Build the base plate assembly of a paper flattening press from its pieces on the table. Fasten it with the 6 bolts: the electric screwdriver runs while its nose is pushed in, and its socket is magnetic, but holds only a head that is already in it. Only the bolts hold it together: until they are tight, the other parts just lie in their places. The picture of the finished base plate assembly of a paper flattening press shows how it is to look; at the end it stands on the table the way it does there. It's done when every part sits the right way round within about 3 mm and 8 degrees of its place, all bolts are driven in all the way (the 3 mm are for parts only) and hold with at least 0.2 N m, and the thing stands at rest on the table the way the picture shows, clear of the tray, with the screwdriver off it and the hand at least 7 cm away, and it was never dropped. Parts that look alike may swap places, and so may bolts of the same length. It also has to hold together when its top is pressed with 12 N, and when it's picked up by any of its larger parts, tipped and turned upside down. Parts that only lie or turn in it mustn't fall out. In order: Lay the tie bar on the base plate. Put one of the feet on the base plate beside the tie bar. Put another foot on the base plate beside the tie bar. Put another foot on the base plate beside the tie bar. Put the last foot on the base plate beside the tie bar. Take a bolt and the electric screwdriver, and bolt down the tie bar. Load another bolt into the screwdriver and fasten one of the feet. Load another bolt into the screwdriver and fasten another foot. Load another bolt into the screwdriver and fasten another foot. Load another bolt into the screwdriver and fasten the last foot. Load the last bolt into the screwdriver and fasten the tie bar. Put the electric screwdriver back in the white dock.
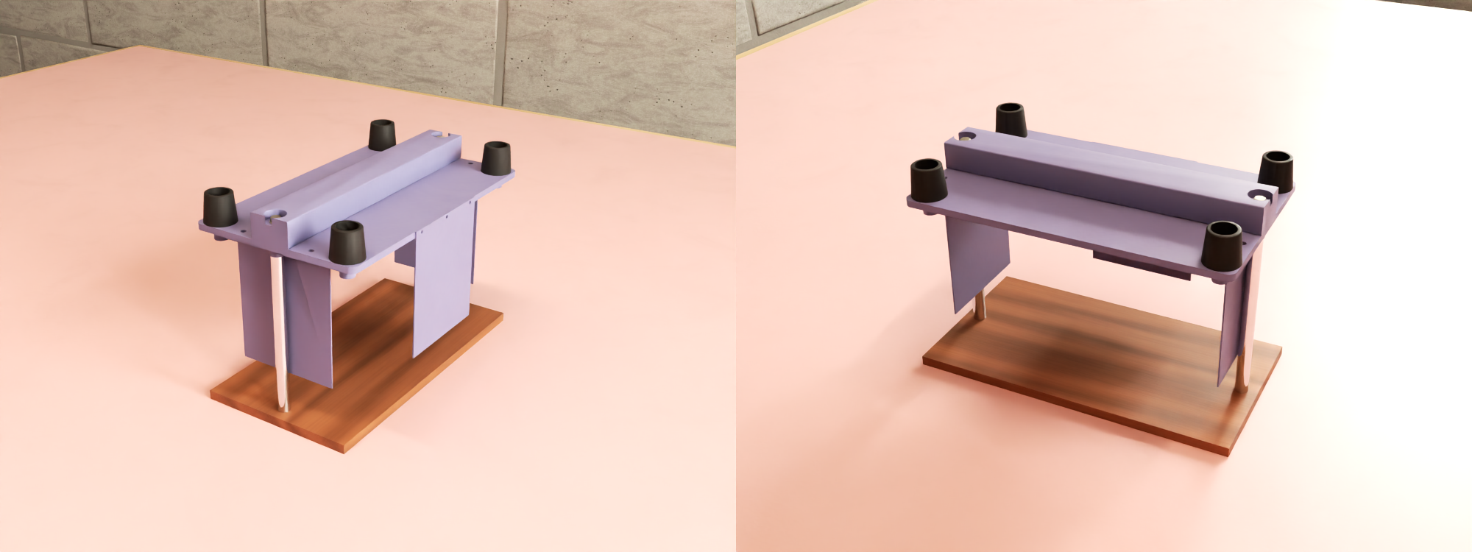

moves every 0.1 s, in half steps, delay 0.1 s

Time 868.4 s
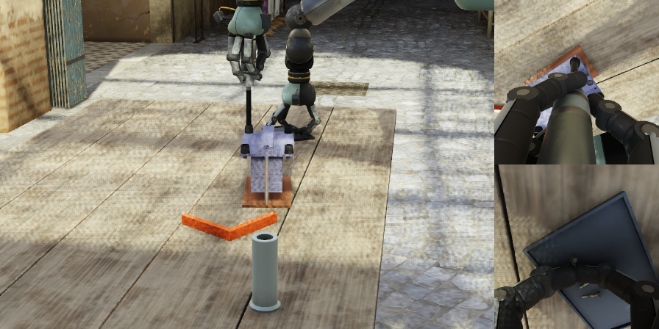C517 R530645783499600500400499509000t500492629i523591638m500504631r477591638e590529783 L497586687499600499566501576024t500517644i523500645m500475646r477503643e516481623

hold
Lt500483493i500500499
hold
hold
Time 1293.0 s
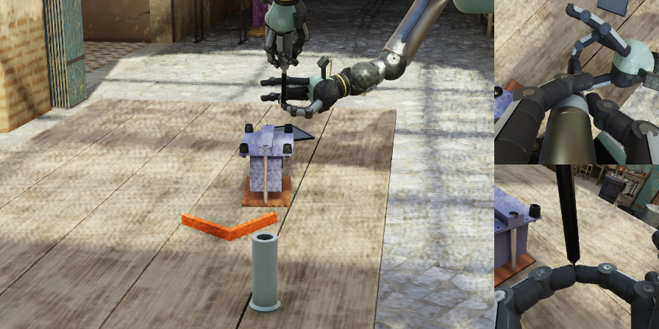C517 R516611719412521458453464580000t500491629i523578645m500504631r477578645e624543782 L518580705503591541585476546024t500515644i523506643m500474648r477506643e510492604

hold
R500498497500498500500
hold
R501498496500498500500
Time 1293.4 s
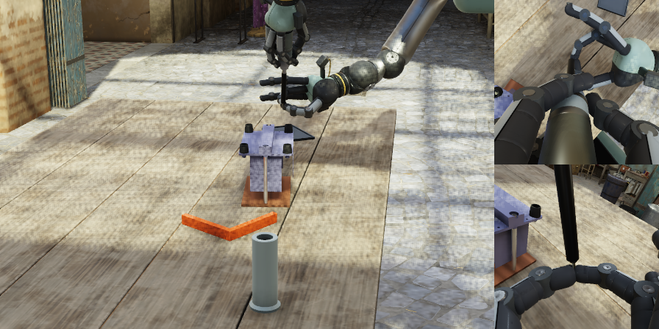C517 R516611719413522457451464580000t500491629i523578645m500504631r477578645e624542783 L518580705503591541585476546024t500515644i523506643m500474648r477506643e510492604

R504496496
R506496497
hold
R504498501
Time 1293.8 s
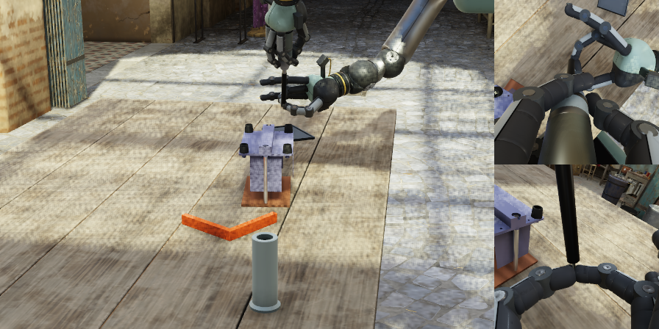C517 R517611719413522456451464579000t500491629i523578645m500504631r477578645e624542783 L518580705503591541585476546024t500515644i523506643m500474648r477506643e510492604

hold
R500498500501498499500
Rm500494497
R499498499
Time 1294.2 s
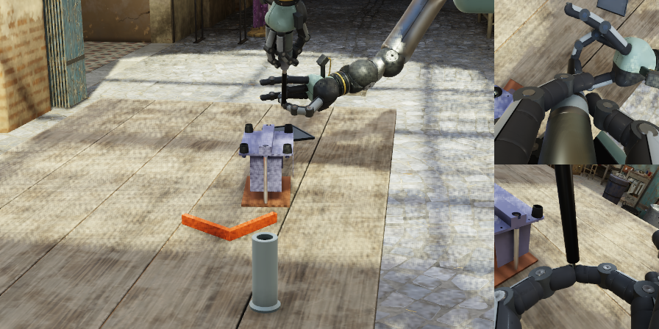C517 R516611719414523455450464579000t500491629i523578645m500504631r477578645e624541783 L518580705503591541585476546024t500515644i523506643m500474648r477506643e510492604

R500498497500498500500
hold
hold
R503496497
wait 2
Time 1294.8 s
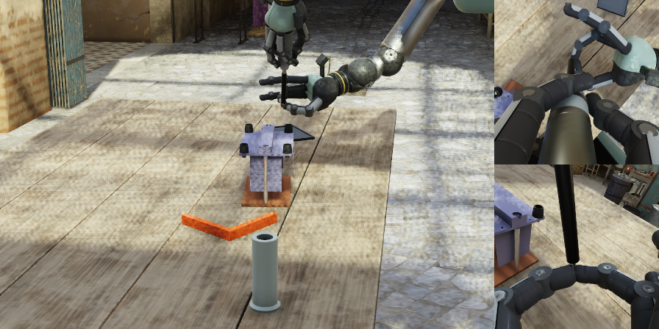C517 R516610719414523454449464578000t500491629i523578645m500504631r477578645e624541783 L518580705503591541585476546024t500515644i523506643m500474648r477506643e510492604

hold
hold
hold
hold
hold
hold
hold
hold
hold
hold
hold
hold
hold
hold
hold
hold
hold
hold
hold
hold
hold
hold
hold
hold
hold
hold
hold
hold
hold
hold
hold
hold
hold
hold
hold
hold
hold
hold
Li500499500
hold
hold
hold
hold
Li500500501
hold
hold
Li500501500
Li500501499
hold
hold
hold
hold
hold
hold
hold
hold
hold
hold
hold
hold
hold
hold
hold
hold
hold
hold
hold
hold
hold
hold
hold
hold
hold
hold
hold
hold
hold
hold
hold
hold
hold
hold
hold
hold
hold
hold
hold
hold
hold
hold
hold
hold
hold
hold
hold
hold
hold
hold
hold
hold
hold
hold
hold
Lm500528489
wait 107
R501498499t500503498m500497499
Rt500499500m500499500
Rm500501500
Rt500499500
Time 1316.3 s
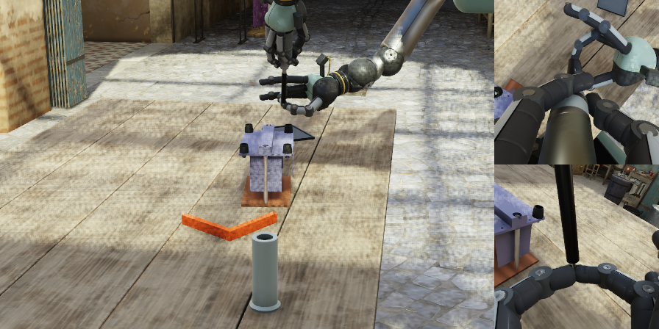C517 R516610719414523454449464578000t500490629i523578645m500504631r477578645e624541783 L518580705503591541585476546024t500515644i523506643m500474648r477506643e510492604

Rt500499500m500502500
Rt500498500m500502500
Rt500495500i500503499m500506500r500503499
Rt500493500i500513493m500509500r500513493
Rt500495500i500516491m500507500r500516490
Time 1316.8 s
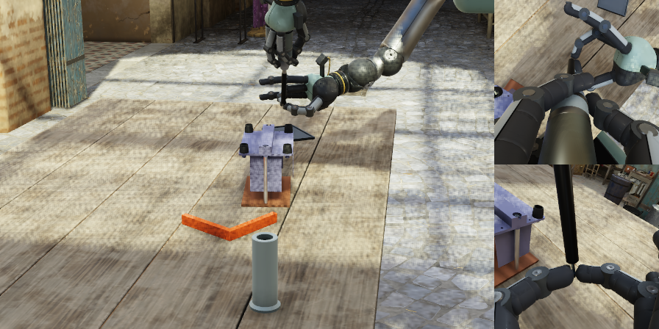C517 R516610719414523454449464578006t500486629i523582643m500510631r477582643e624541783 L518580705503591541585476546024t500515644i523506643m500474648r477506643e510492604

Rt500498500i500518488r500517489
Ri500513491r500513491
Ri500508493r500508493
Ri500504496
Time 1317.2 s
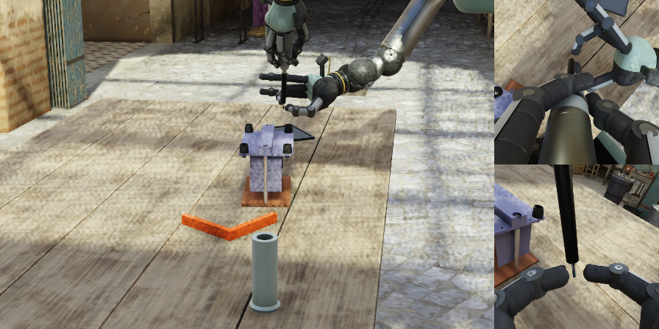C517 R516610719414523454449464578012t500484629i523600631m500514631r477600631e624541783 L518580705503591541585476546024t500515644i523506643m500474648r477506643e510492604

Rr500503498
Ri500502498
hold
R504498498 L501494496
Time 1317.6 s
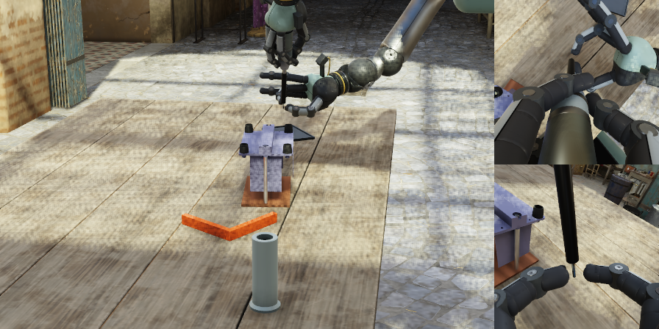C517 R516610719414523454449464578012t500484629i523602629m500514631r477602630e624541783 L518580705503591541585476546024t500515644i523506643m500474648r477506643e510492604

R510498501 L501490493
R519496506 L499484480497498500500
R529496513 L497482462496496499500
R537488513 L494482445491494497500
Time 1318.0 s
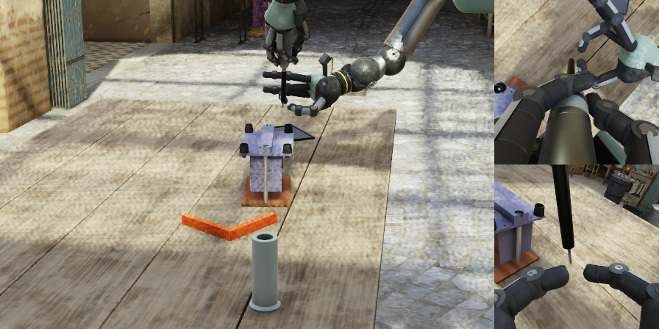C517 R520610721414523455449464578012t500484629i523602629m500514631r477603629e625538784 L518578701503592540585477548024t500515644i523506643m500474648r477506643e510490601

R544474505 L492486427487490496500
R550458500 L487488414481488496500
R554446495 L484490409481488496500
R555438491 L484494406481488496500
